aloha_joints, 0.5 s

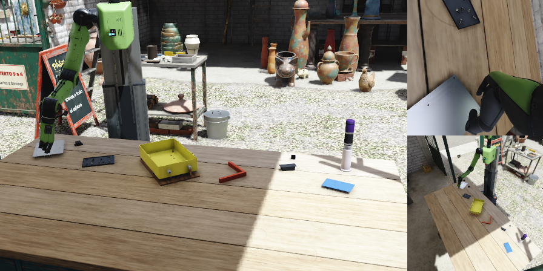R joints 23 16 60 -70 -27, 505 -374 805, -39 -46 -80, 85 15 -51, 21, tips 17 21 106, 17 72 108, 6 43 74, -10 40 66. Torso joints 825. Base. Camera 2491 176 1590, -92 11 -37, 13 99 -3
[0.395, 0.288, 1.046, -1.230, -0.478, 0.22, 0.017, 0.021, 0.106, 0.017, 0.072, 0.108, 0.006, 0.043, 0.074, -0.010, 0.040, 0.066, 0.825, 0.000, 0.000, 0.000]

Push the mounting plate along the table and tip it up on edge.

[0.367, 0.283, 1.015, -1.129, -0.408, 0.22, 0.016, 0.022, 0.107, 0.017, 0.072, 0.108, 0.006, 0.043, 0.074, -0.010, 0.040, 0.066, 0.825, 0.000, 0.000, 0.000]
